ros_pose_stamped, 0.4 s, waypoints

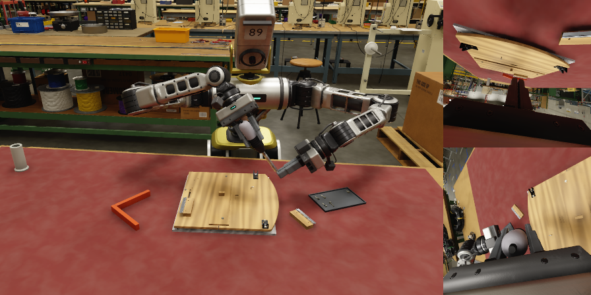R 471 -24 217, 43 48 -77, -9 -82 -56, 33. L 463 65 105, 5 -82 -58, 100 5 3, 2. Base. Camera 1408 -137 628, -91 2 -42, 2 100 0
right_pose: {position: {x: 0.4714, y: -0.0243, z: 0.2174}, orientation: {x: -0.934, y: 0.106, z: -0.197, w: 0.280}}
right_gripper: {position: 0.0328}
left_pose: {position: {x: 0.4630, y: 0.0651, z: 0.1046}, orientation: {x: 0.618, y: 0.637, z: -0.309, w: 0.342}}
left_gripper: {position: 0.0015}
base: {forward: 0.0000, left: 0.0000, turn_left: 0.000}

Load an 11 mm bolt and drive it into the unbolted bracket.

right_pose: {position: {x: 0.4711, y: -0.0232, z: 0.2176}, orientation: {x: -0.933, y: 0.106, z: -0.197, w: 0.283}}
right_gripper: {position: 0.0235}
left_pose: {position: {x: 0.4630, y: 0.0649, z: 0.1071}, orientation: {x: 0.625, y: 0.643, z: -0.296, w: 0.329}}
left_gripper: {position: 0.0000}
base: {forward: -0.0001, left: 0.0000, turn_left: 0.000}
